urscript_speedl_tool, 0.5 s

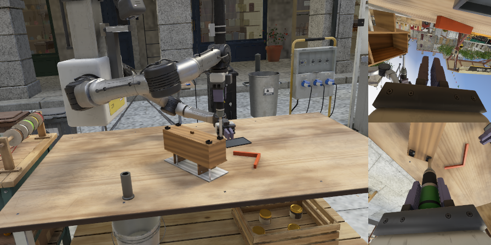R 126 288 1208, 0 100 0, 35 0 94, 33. L 195 541 1438, 19 18 -97, 98 0 19, 9. Base. Camera 629, -2 30 95, 100 6 0

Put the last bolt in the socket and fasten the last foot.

speedl(in_tool([0.001, 0.000, 0.008, 0.00, 0.00, 0.00]), a=5) # right
rq_move(254) # right
speedl(in_tool([0.000, 0.000, 0.000, 0.00, 0.00, 0.00]), a=5) # left
rq_move(229) # left
set_base([0.000, 0.000, 0.000])
